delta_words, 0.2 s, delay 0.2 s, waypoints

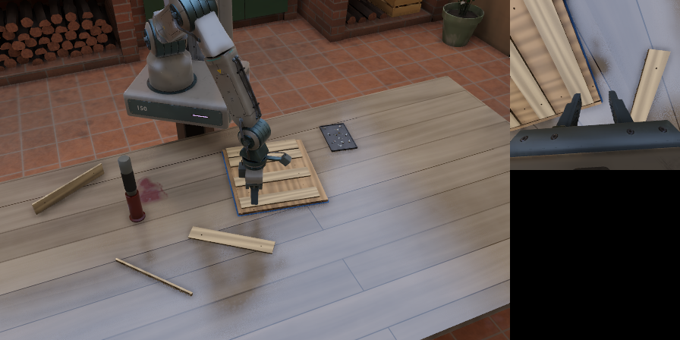R -4 1016 1035, 0 100 0, -5 0 -100, 43. Base. Camera 1097, 0 66 75, 100 0 0

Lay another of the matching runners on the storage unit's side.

R left 45 down 3 near 59 cw 6 open 20 B500500500
